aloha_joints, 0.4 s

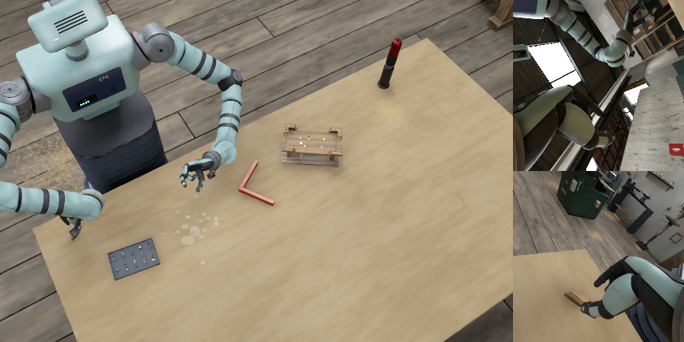R joints 99 57 -111 112 -107 105 10, 370 -257 55, 8 -15 -99, -89 -46 0, 19, tips 13 18 105, 13 61 106, 6 37 62. L joints 27 48 -33 102 -5 44 -30, 515 112 182, 84 -53 12, 50 67 -55, 19, tips 12 -17 104, 13 -61 106, 5 -36 62. Torso joints 198. Base. Camera 1246 -109 1492, -44 27 -86, 53 85 0
[0.469, 0.833, -0.584, 1.784, -0.086, 0.772, -0.524, 0.23, 0.012, -0.017, 0.104, 0.013, -0.061, 0.106, 0.005, -0.036, 0.062, 1.731, 0.994, -1.940, 1.951, -1.862, 1.832, 0.179, 0.23, 0.013, 0.018, 0.105, 0.013, 0.061, 0.106, 0.006, 0.037, 0.062, 0.198, 0.000, 0.000, 0.000]

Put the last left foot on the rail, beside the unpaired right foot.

[0.471, 0.833, -0.585, 1.783, -0.088, 0.772, -0.525, 0.23, 0.013, -0.018, 0.104, 0.012, -0.060, 0.105, 0.005, -0.036, 0.063, 1.716, 0.986, -1.942, 1.942, -1.868, 1.821, 0.185, 0.23, 0.013, 0.017, 0.105, 0.013, 0.061, 0.106, 0.006, 0.037, 0.061, 0.198, 0.000, 0.000, 0.000]
